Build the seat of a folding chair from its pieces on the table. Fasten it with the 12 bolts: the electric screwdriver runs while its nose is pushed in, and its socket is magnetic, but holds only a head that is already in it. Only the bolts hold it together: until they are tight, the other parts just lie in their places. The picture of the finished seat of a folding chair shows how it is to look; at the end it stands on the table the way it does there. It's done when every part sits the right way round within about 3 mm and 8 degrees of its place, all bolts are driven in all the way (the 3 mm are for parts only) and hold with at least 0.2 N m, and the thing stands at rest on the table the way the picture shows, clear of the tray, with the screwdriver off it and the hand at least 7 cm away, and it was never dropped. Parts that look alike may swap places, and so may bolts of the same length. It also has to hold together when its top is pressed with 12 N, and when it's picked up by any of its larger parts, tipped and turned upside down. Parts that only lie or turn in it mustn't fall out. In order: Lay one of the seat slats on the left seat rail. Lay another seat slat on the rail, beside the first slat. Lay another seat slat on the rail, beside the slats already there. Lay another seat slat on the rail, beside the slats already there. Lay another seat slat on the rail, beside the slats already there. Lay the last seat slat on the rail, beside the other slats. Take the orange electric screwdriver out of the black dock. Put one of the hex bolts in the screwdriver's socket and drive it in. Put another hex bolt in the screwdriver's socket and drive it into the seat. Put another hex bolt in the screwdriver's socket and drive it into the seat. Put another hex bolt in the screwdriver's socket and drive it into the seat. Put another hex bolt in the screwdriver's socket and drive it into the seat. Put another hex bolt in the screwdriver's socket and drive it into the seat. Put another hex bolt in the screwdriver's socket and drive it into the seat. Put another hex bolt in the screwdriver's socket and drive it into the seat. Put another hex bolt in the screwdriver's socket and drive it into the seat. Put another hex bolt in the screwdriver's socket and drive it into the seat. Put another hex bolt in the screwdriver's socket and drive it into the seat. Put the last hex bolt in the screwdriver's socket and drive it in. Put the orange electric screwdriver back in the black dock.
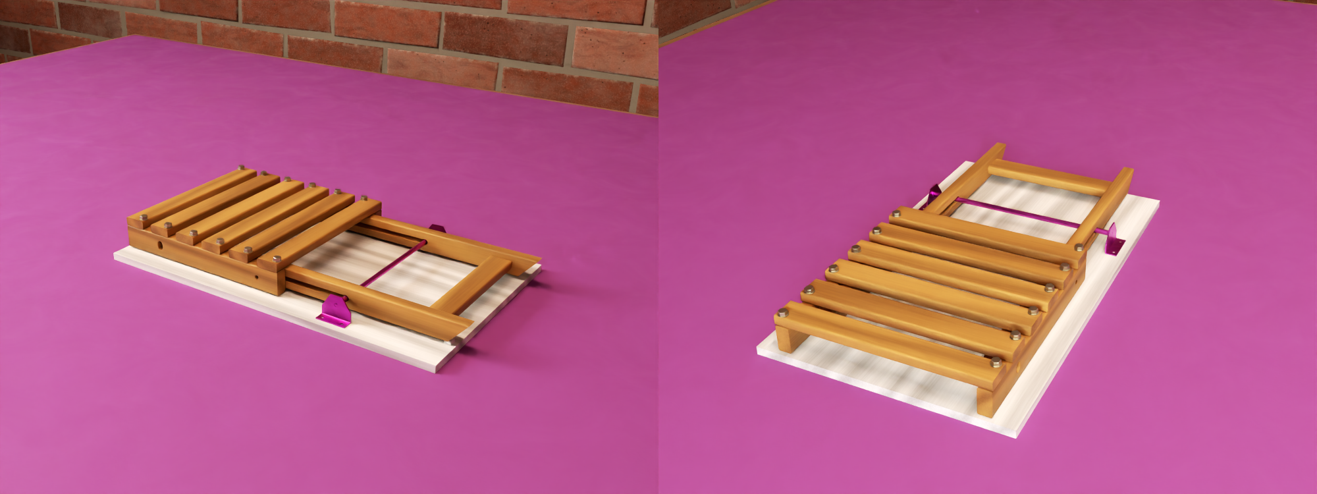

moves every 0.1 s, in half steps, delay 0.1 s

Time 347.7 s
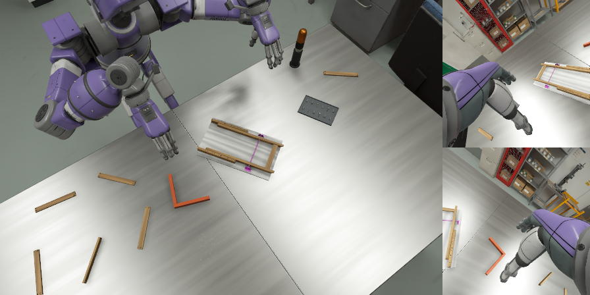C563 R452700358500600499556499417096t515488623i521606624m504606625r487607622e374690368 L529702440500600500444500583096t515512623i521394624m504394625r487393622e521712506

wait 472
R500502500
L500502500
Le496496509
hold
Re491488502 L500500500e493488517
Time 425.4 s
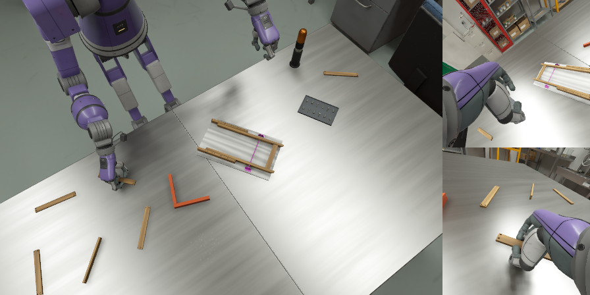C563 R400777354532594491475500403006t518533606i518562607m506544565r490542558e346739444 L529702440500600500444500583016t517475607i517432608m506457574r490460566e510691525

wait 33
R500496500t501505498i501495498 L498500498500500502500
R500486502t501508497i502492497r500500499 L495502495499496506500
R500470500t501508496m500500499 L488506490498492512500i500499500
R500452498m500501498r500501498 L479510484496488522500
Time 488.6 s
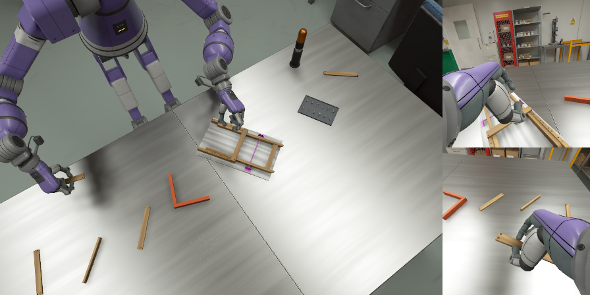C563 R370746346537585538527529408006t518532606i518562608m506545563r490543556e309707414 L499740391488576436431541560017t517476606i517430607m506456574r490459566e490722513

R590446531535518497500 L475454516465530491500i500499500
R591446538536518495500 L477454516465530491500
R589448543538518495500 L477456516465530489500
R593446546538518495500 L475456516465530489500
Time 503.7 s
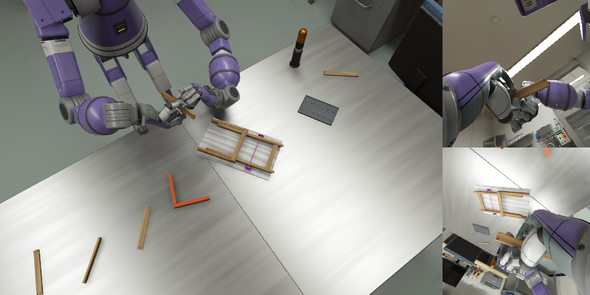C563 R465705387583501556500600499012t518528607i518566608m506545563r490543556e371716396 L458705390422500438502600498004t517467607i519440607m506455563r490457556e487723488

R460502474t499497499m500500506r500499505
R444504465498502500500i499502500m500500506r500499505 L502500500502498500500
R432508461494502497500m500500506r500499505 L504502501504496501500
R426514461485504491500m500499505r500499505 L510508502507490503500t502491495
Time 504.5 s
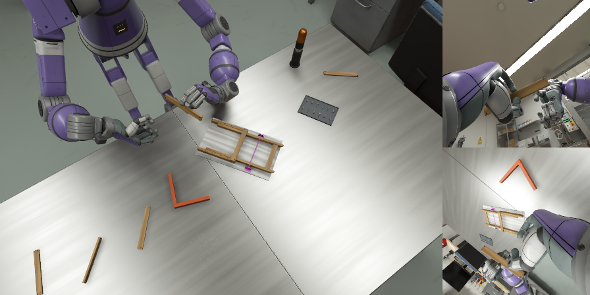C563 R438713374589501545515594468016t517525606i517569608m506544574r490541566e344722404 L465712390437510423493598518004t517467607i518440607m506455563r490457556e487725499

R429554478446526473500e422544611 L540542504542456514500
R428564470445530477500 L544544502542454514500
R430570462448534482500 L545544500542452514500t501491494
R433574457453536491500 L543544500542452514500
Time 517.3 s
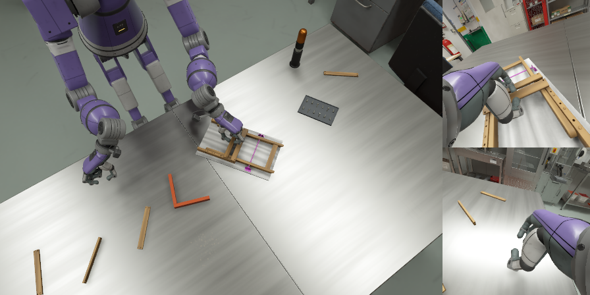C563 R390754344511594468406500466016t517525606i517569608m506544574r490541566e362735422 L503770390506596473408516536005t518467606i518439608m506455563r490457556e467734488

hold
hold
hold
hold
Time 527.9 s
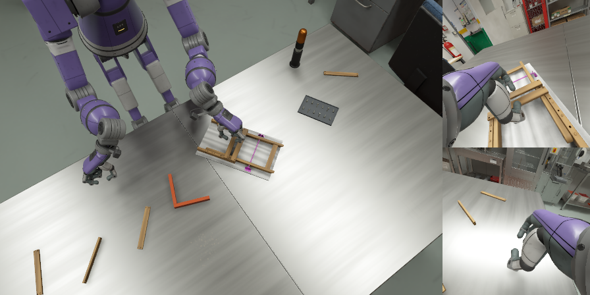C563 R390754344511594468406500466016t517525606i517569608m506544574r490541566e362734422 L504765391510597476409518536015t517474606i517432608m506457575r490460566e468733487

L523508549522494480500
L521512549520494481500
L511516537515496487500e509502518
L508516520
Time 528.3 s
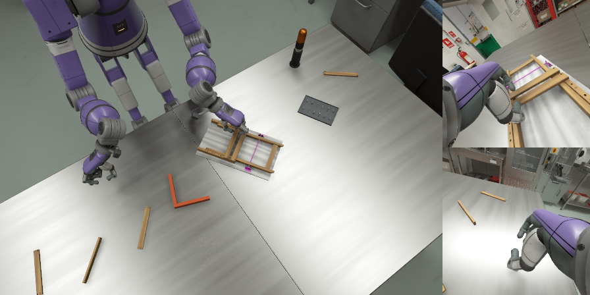C563 R390754344511594468406500466016t517525606i517569608m506544574r490541566e362734422 L508767401522597489410525535015t517474606i517432608m506457575r490460566e469733491

L505516507505500497500
hold
L502502498
L504500499
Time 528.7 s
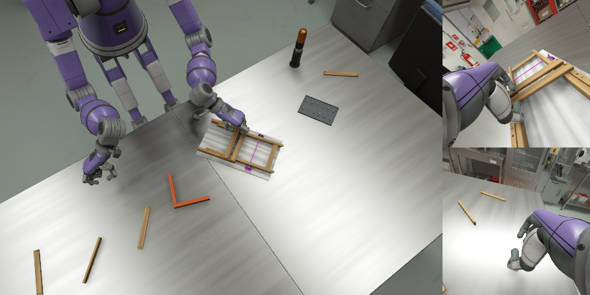C563 R390754344511594468406500466016t517525606i517569608m506544574r490541566e362735422 L509769402524597491410525536015t517474606i517432608m506457575r490460566e470733491

L504502499
L504500499
L504498499
hold
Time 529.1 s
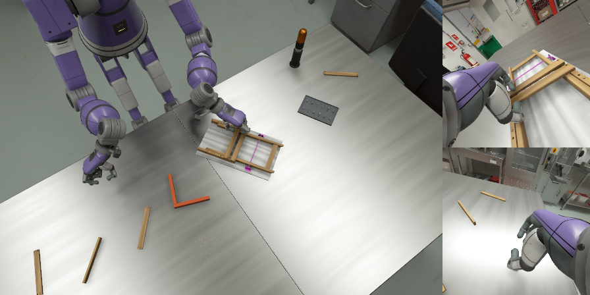C563 R390754344511594468406500466016t517525606i517569608m506544574r490541566e362735422 L510769401523597491410525536015t517474606i517432608m506457575r490460566e470733491

L500498500
L498490500498500500500
L493482497495500503500
L485480481490502508500
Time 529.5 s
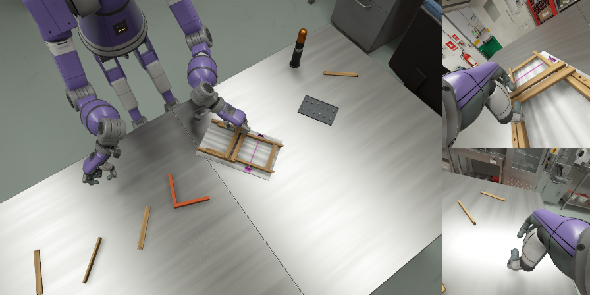C563 R390754344511594468406500466016t517525606i517569608m506544574r490541566e362735422 L509767401522597489410525535015t517474606i517432608m506457575r490460566e470733491

L477482461485504515500
L473486448480506519500e498494477
L474492446480506521500
L481496462485504515500e503494486
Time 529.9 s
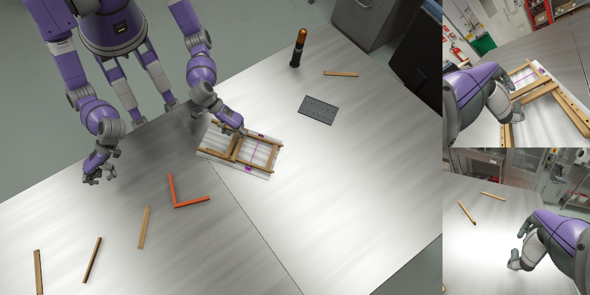C563 R390754344511594468406500466016t517525606i517569608m506544574r490541566e362734422 L504764391510597477409518536015t517474606i517432608m506457575r490460566e469732487

L490498480490502508500
L496498491
hold
L500500500
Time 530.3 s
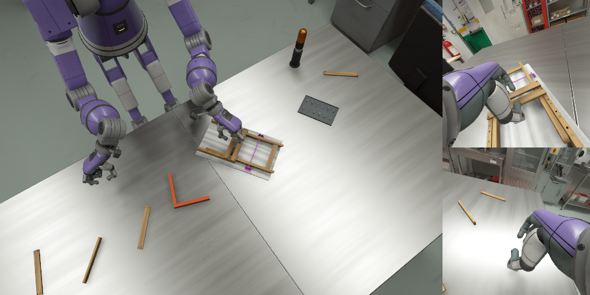C563 R390754344511594468406500466016t517525606i517569608m506544574r490541566e362734422 L502764388507596473408517536015t517474606i517432608m506457575r490460566e469732486

hold
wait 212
L500494500
L500486500
L500478500
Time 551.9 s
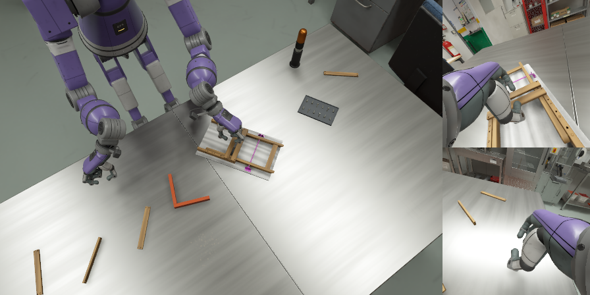C563 R390754344511594468406500466016t517525606i517569608m506544574r490541566e362734422 L502763389507596473408517536015t517474606i517432608m506457575r490460566e469732486

L500476500
L500480500
L500486500
hold
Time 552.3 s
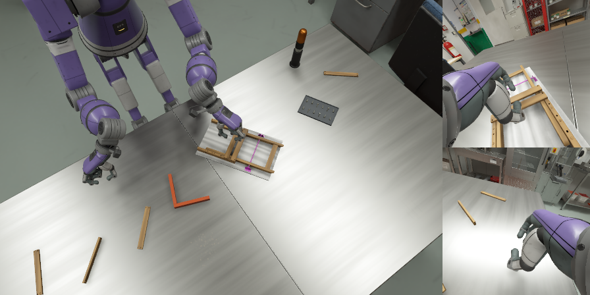C563 R390754344511594468406500466016t517525606i517569608m506544574r490541566e362734422 L502759389507596473408517536015t517474606i517432608m506457575r490460566e470732485

hold
L498500500
hold
hold
L500500500
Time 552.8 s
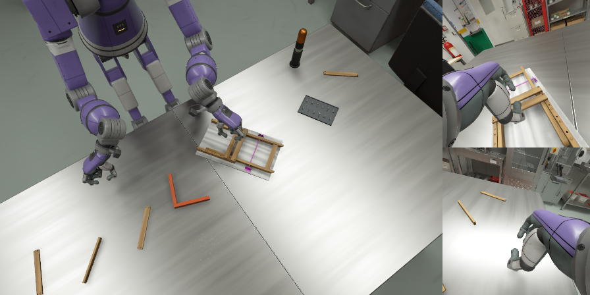C563 R390754344511594468406500466016t517525606i517569608m506544574r490541566e362734422 L502758389507596473408517536015t517474606i517432608m506457575r490460566e470732485

B500499500
B502496500
B504492500
B506488500
B507484500
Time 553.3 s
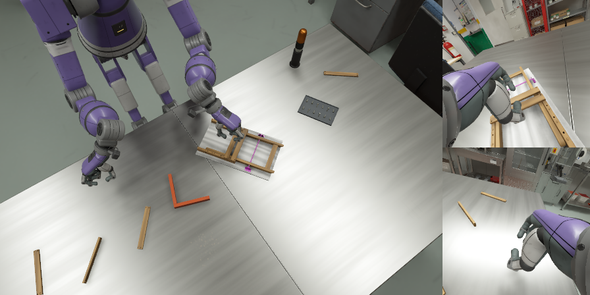C563 R388754341511594468406500466016t517525606i517569608m506544574r490541566e360734420 L500758385507596473408517536015t517474606i517432608m506457575r490460566e468732482

B509480500
B511476500
B513472500
B514469500
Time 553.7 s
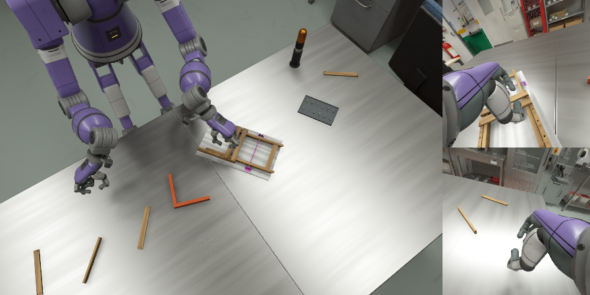C563 R383754333511594468406500466016t517525606i517569608m506544574r490541566e355734411 L495758377507596473408517536015t517474606i517432608m506457575r490460566e463732474

B515467500
B516465500
B517463500
B517462500
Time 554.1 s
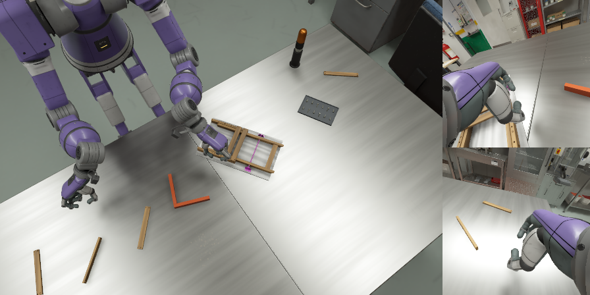C563 R375754320511594468406500466016t517525606i517569608m506544574r490541566e347734398 L487758364507596473408517536015t517474606i517432608m506457575r490460566e455732460

B518460500
B518460500
B519459500
B519459500
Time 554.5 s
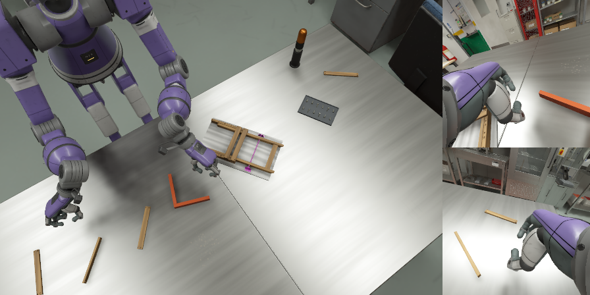C563 R365754304511594468406500466016t517525606i517569608m506544574r490541566e337734382 L477758348507596473408517536015t517474606i517432608m506457575r490460566e445732445

B519459500
B518461500
B517462500
B516464500
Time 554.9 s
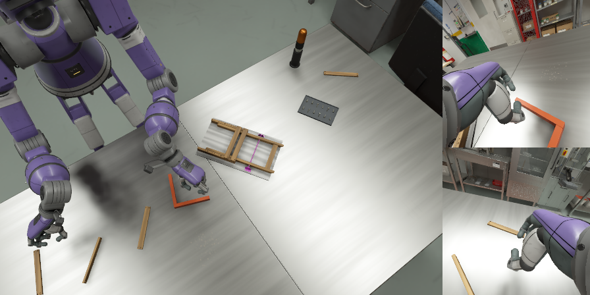C563 R356754289511594468406500466016t517525606i517569608m506544574r490541566e328734367 L468758333507596473408517536015t517474606i517432608m506457575r490460566e436732430

B515467499
B514469499
B513472500
B511476500
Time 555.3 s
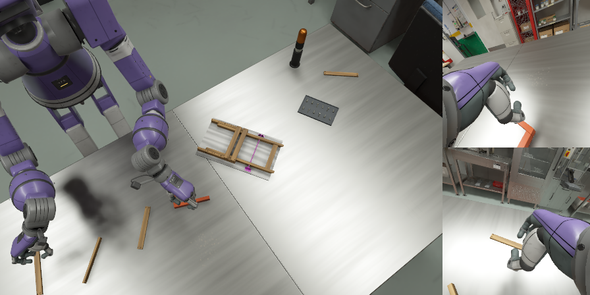C563 R348754277511594468406500466016t517525606i517569608m506544574r490541566e320734355 L460758321507596473408517536015t517474606i517432608m506457575r490460566e428732417

B510479500
B508482500
B506486500
B504491500
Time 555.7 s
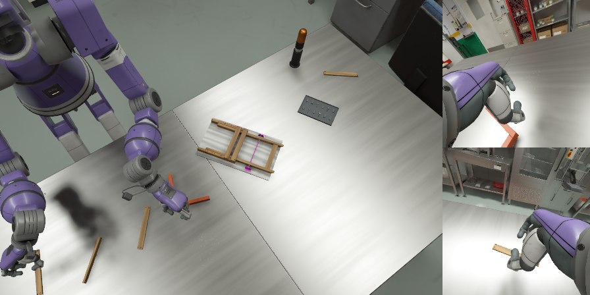C563 R343754269511594468406500466016t517525606i517569608m506544574r490541566e316734348 L456758313507596473408517536015t517474606i517432608m506457575r490460566e424732410

B502495500
hold
hold
hold
hold
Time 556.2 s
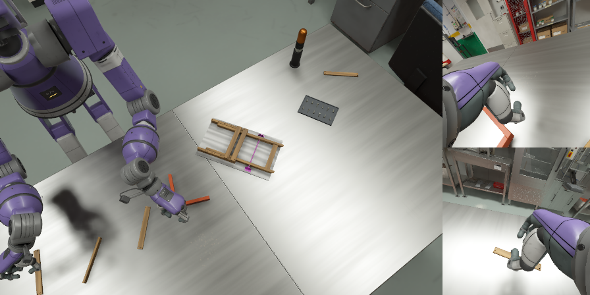C563 R343754269511594468406500466016t517525606i517569608m506544574r490541566e315734347 L455758313507596473408517536015t517474606i517432608m506457575r490460566e423732409

hold
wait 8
R498506500
R496518499
R494534501
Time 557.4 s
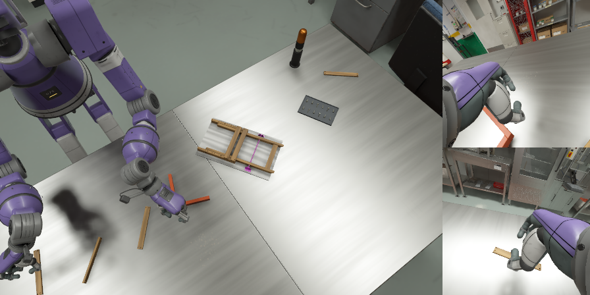C563 R342757268511594468406500466016t517525606i517569608m506544574r490541566e314735347 L455758313507596473408517536015t517474606i517432608m506457575r490460566e423732409

R492546500
R492556500
R496560501
R496556501
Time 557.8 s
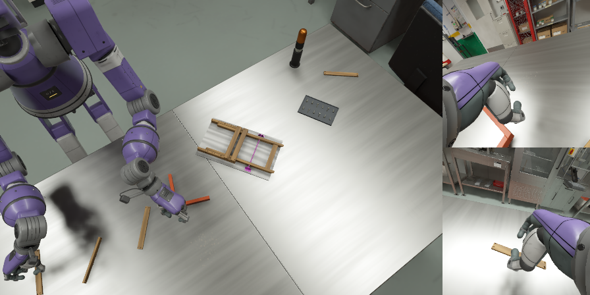C563 R341767268511594468406500466016t517525606i517569608m506544574r490541566e313736351 L455758313507596473408517536015t517474606i517432608m506457575r490460566e423732409

R496540501
R496522499
R498512500
hold
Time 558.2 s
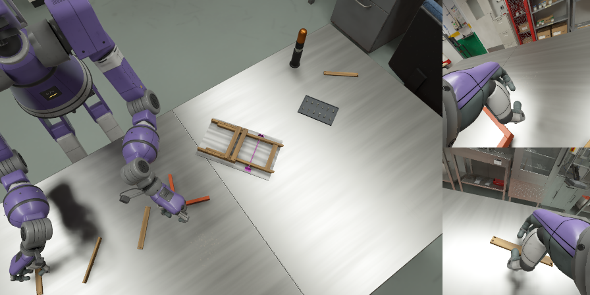C563 R340772268511594468406500466016t517525606i517569608m506544574r490541566e313736352 L455758313507596473408517536015t517474606i517432608m506457575r490460566e423732409

hold
hold
R500500498
hold
hold
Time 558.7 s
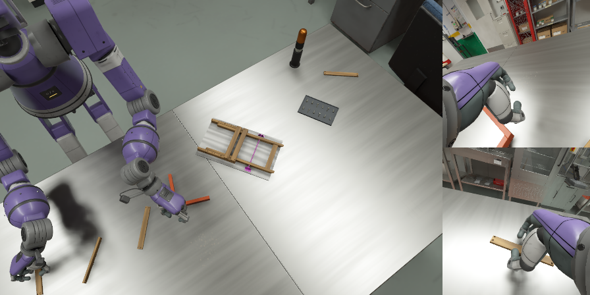C563 R340773268511594468406500466016t517525606i517569608m506544574r490541566e313736352 L455758313507596473408517536015t517474606i517432608m506457575r490460566e423732409

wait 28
R501504496
R503506493500500502500e498496487
R504508489
R504508489e495494483
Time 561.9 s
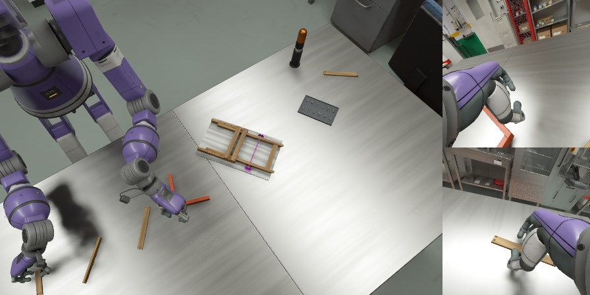C563 R341774267510594468406499466016t517525606i517569608m506544574r490541566e313736350 L455758313507596473408517536015t517474606i517432608m506457575r490460566e423732409

R502508488
R501508492
R503510496
R502510498
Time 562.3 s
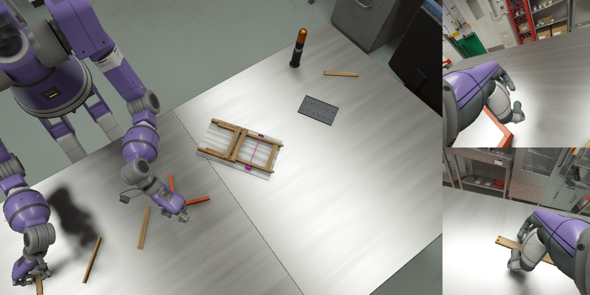C563 R341776265510594468406499466016t517525606i517569608m506544574r490541566e313735348 L455758313507596473408517536015t517474606i517432608m506457575r490460566e423732409

R500510498e495498495
R500510500
R500512500
R500512500
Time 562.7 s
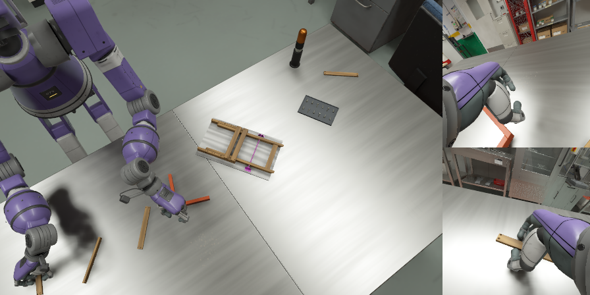C563 R341778265510594468406499466016t517526606i517569608m506544574r490541566e312735348 L455758313507596473408517536015t517474606i517432608m506457575r490460566e423732409

R500500500
hold
hold
hold
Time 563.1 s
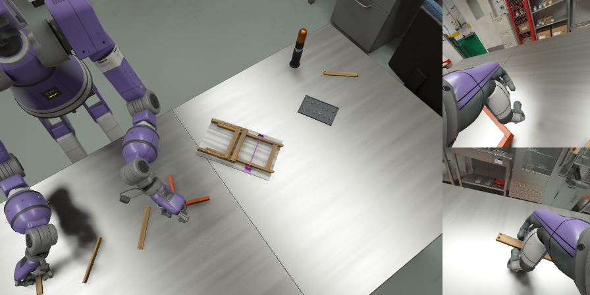C563 R341778265510594468406499466016t517526606i517569608m506544574r490541566e312735348 L455758313507596473408517536015t517474606i517432608m506457575r490460566e423732409

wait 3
Rt500503501i500496500
Rt500502500i500498499
Rt500504499i500497498m500500497r500500497
Ri500497499
Rm500500497r500500497
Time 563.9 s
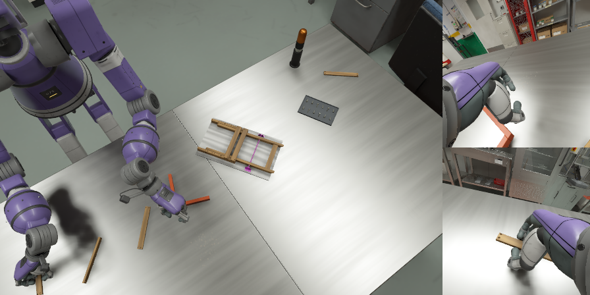C563 R341778265510594468406499466010t517529606i518565606m506544572r490541563e313735348 L455758313507596473408517536015t517474606i517432608m506457575r490460566e423732409

Rt500502500i500498500m500500497r500500497
Rm500500497
Rt500502500i500498500m500500497r500500497
Rm500500497r500501498
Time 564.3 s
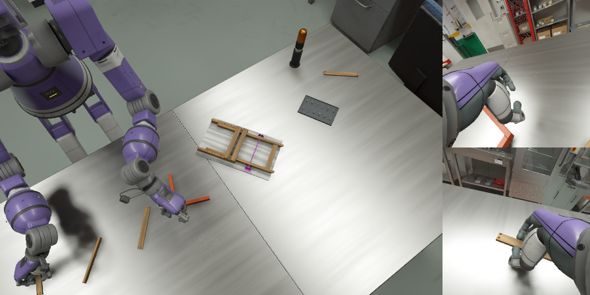C563 R341778265510594468406499466007t517531606i518563607m506544568r490541560e313735348 L455758313507596473408517536015t517474606i517432608m506457575r490460566e423732409

Rt500502500i500498500r500501498
Ri500498500
Rt501502499
Rt501503499i501497499m500501499
